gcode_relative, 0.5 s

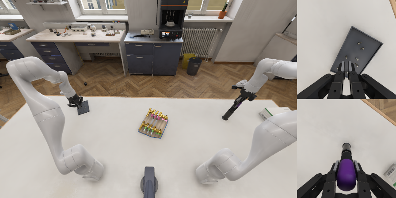R 479 -636 190, 0 0 -100, 50 -86 0, 35. L 536 630 50, 0 0 -100, 82 -57 0, 7. Camera -81 2 826, 68 2 -73, 3 -100 0

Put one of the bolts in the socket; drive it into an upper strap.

T1 G91 G1 X0.0 Y0.0 Z0.0 A0.0 B0.0 C0.0 S0.0
T2 G91 G1 X-0.7 Y0.0 Z-18.5 A0.0 B0.0 C0.3 S8.7
